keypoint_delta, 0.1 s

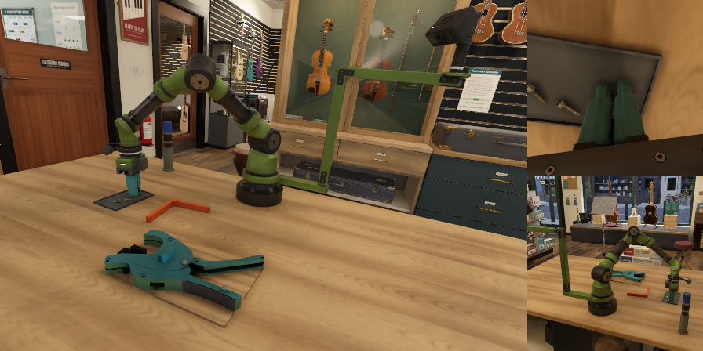R -398 372 837, 5 100 0, 7 0 100, 8. Camera 388, 3 31 95, 100 -9 0

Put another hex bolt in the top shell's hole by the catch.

R501490497501499506499500490
